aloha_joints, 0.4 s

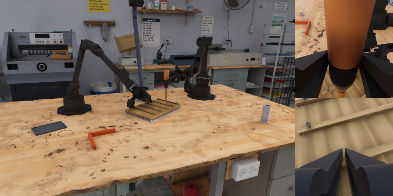R joints 63 18 117 82 30 -112, 187 -3 803, -19 72 -67, 97 25 0, 3. L joints 43 2 119 92 46 65, 290 56 960, -5 -94 -34, -100 5 0, 30. Camera 1417 -471 1230, -90 33 -29, 34 94 1
[0.747, 0.038, 2.080, 1.603, 0.806, 1.132, 0.46, 1.096, 0.320, 2.050, 1.436, 0.523, -1.954, 0.04]

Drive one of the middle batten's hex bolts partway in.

[0.747, 0.048, 2.097, 1.631, 0.808, 1.085, 0.30, 1.096, 0.320, 2.050, 1.436, 0.523, -1.954, 0.04]
